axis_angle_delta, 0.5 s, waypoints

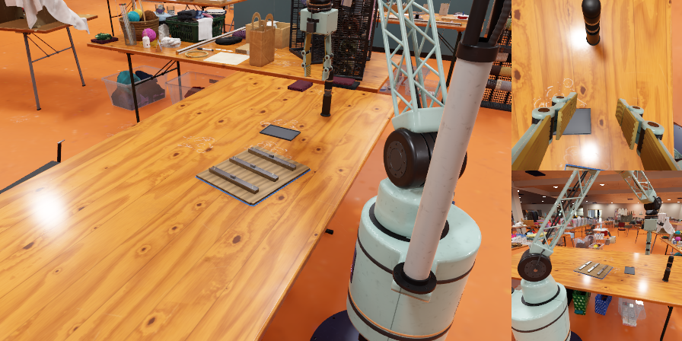R 517 -616 248, -2 -7 -100, -98 21 0, 70. Base. Camera -7 943 728, 39 -77 -50, -89 -46 1

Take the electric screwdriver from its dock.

position: 0.0 -17.5 2.9; rotation: 0.96 -0.21 0.18 3.6
